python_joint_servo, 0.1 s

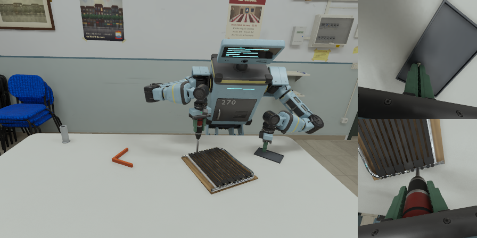R joints 106 63 -71 130 -88 100 43, 388 -273 174, -1 0 -100, 39 -92 -1, 37. L joints 71 38 -68 132 -125 105 151, 335 139 15, 1 -1 -100, 94 -35 1, 2. Torso joints 385. Base. Camera 1411 -408 654, -92 2 -38, 1 100 2
right.servo_j([1.858, 1.106, -1.237, 2.271, -1.543, 1.746, 0.750])
right.gripper.move(0.037)
left.servo_j([1.242, 0.664, -1.182, 2.299, -2.173, 1.831, 2.634])
left.gripper.move(0.002)
torso.move(0.385)
base.move(0.000, 0.000, 0.000)

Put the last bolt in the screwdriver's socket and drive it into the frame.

right.servo_j([1.854, 1.108, -1.239, 2.275, -1.551, 1.739, 0.752])
right.gripper.move(0.027)
left.servo_j([1.241, 0.664, -1.182, 2.297, -2.173, 1.829, 2.632])
left.gripper.move(0.003)
